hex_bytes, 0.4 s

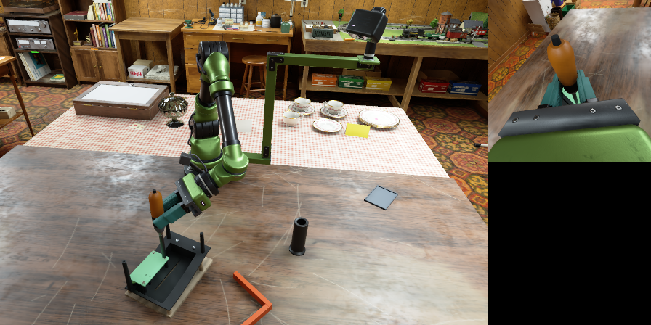R -190 556 607, -82 45 -36, -40 0 92, 30. Camera 1515, 1 55 84, 100 -2 0

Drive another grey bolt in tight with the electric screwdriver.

7F57FC808800800800FFC
